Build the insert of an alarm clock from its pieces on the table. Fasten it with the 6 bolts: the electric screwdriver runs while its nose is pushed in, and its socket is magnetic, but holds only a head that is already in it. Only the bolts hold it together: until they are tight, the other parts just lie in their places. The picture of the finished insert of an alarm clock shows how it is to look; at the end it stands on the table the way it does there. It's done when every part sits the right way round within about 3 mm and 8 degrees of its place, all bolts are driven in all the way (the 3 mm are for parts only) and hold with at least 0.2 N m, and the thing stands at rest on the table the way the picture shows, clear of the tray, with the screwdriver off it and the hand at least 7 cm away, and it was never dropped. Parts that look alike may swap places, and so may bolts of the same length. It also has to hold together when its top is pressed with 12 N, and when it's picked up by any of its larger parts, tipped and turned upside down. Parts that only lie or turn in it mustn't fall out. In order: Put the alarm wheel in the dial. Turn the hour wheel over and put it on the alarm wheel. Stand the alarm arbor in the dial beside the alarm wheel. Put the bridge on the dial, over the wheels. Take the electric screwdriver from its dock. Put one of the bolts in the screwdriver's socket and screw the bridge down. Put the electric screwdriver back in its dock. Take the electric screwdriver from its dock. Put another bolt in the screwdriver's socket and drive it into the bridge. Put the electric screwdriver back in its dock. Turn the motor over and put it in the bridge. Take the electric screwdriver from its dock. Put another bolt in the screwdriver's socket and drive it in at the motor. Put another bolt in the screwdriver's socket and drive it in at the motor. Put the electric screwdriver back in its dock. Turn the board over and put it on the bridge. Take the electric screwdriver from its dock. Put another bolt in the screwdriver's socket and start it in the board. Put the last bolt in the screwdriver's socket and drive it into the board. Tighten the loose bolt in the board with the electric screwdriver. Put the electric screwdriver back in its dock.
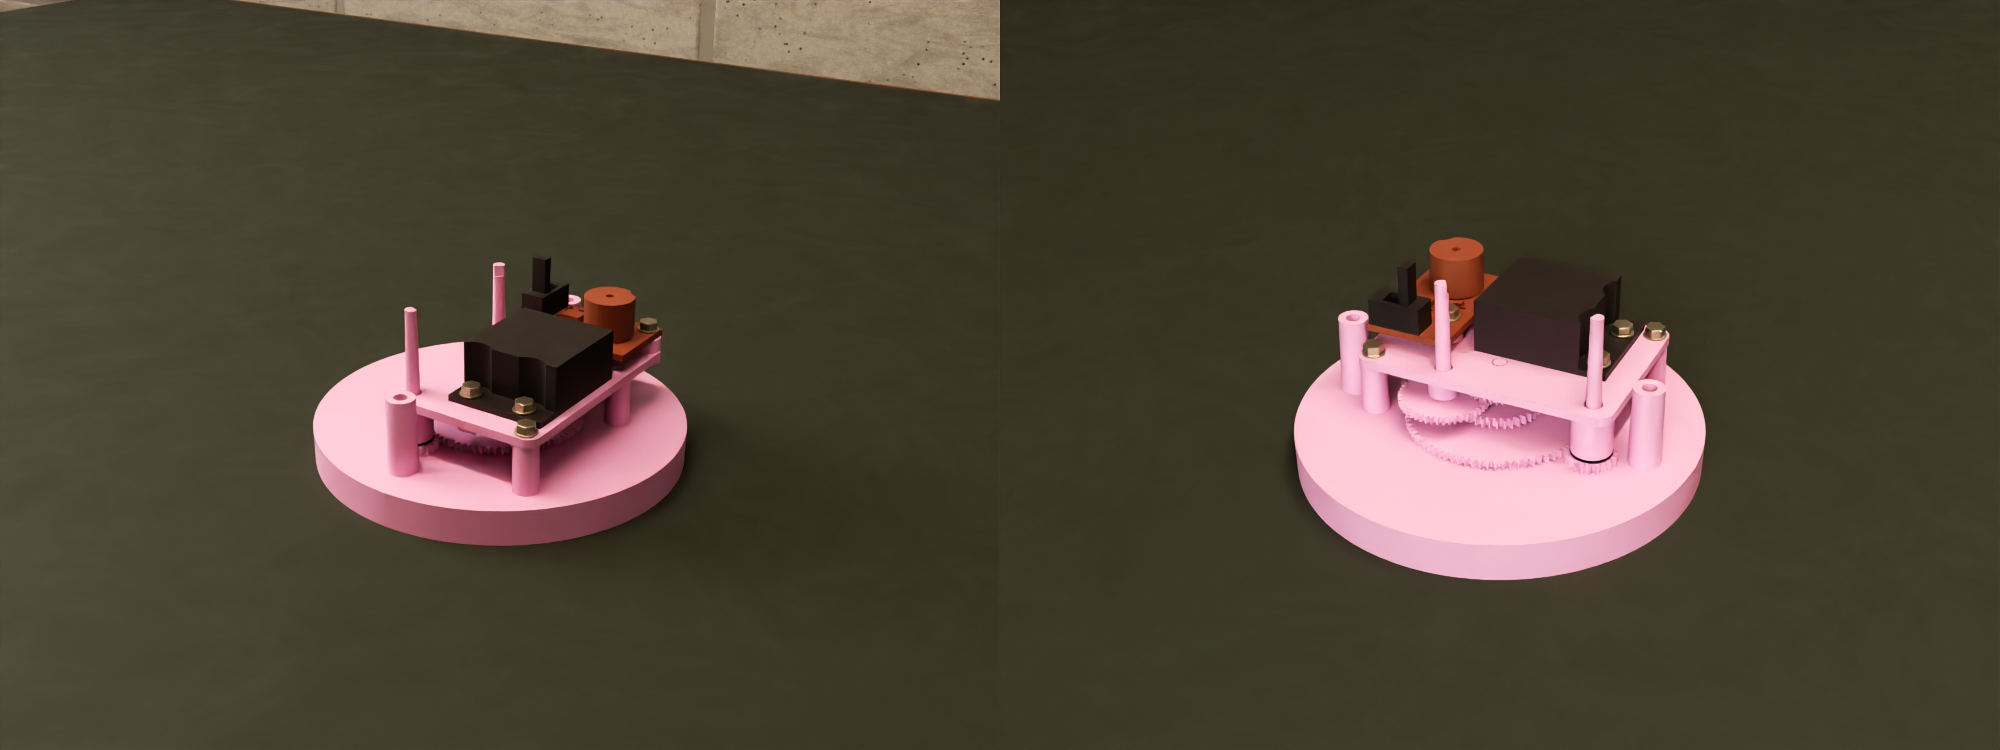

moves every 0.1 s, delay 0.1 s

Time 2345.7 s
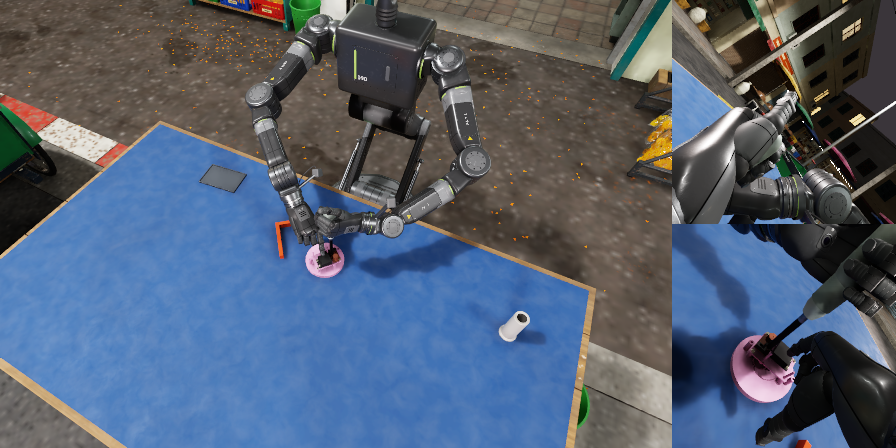C554 R480749416504600494553493416069t515490624i515604624m506543574r490540566l479539559e441695512 L483705415419478555553514584000t568406579i521458582m506468572r489470568l472459571e597708452

hold
hold
hold
hold
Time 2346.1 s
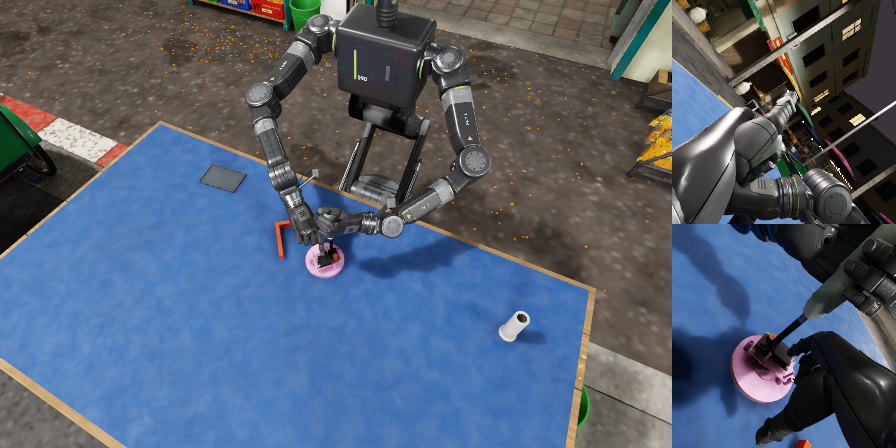C554 R480749416504600494553493416069t515490624i515604624m506543574r490540566l479539559e441695512 L483705415419478555553514584000t568406579i521458582m506468572r489470568l472459571e597708452

hold
hold
hold
hold
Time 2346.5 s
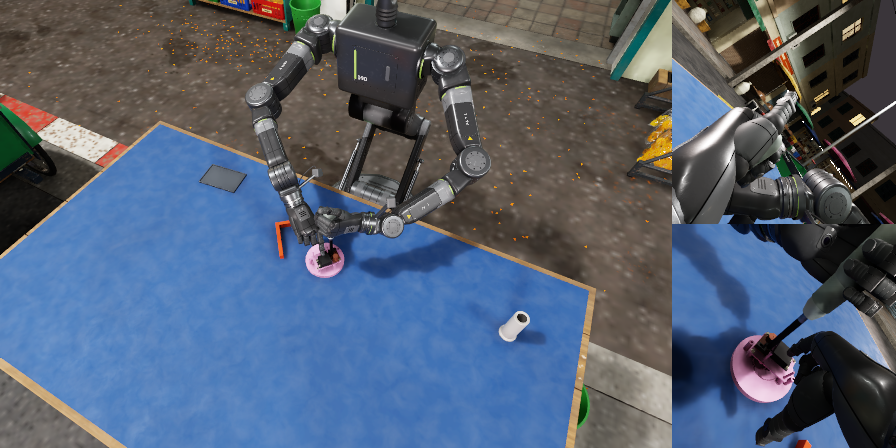C554 R480749416504600494553493416069t515490624i515604624m506543574r490540566l479539559e441695512 L483705415419478555553514584000t568406579i521458582m506468572r489470568l472459571e597708452

hold
hold
hold
hold
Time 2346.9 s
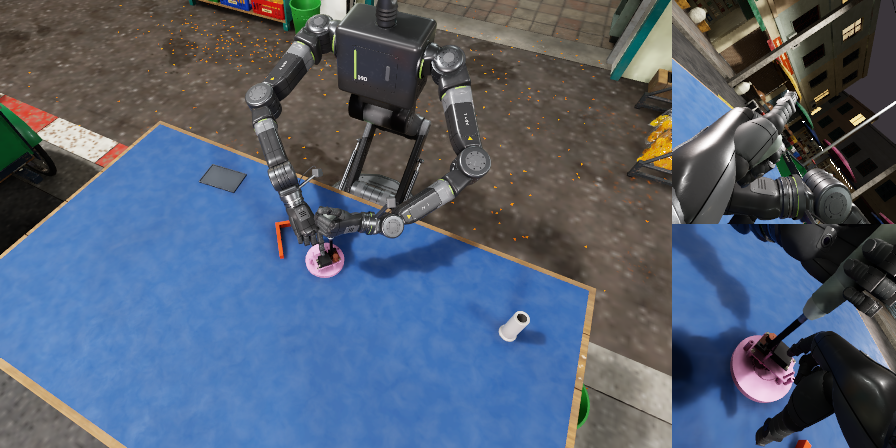C554 R480749416504600494553493416069t515490624i515604624m506543574r490540566l479539559e441695512 L483705415419478555553514584000t568406579i521458582m506468572r489470568l472459571e597708452

hold
hold
hold
hold
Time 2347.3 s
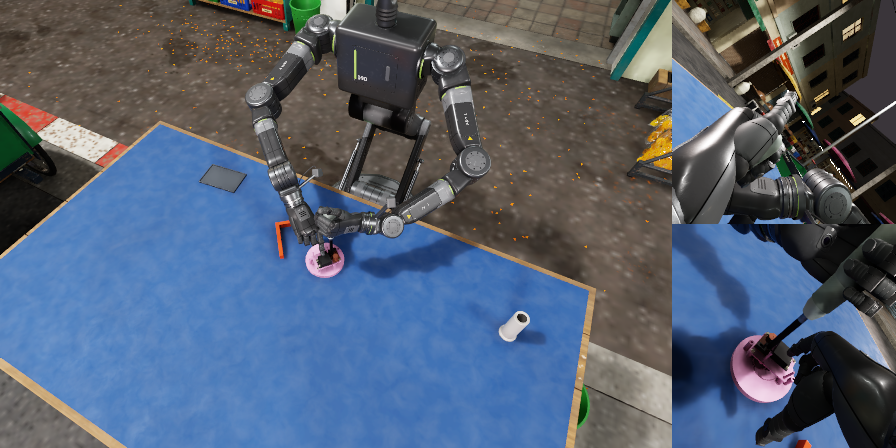C554 R480749416504600494553493416069t515490624i515604624m506543574r490540566l479539559e441695512 L483705415419478555553514584000t568406579i521458582m506468572r489470568l472459571e597708452

hold
hold
hold
hold
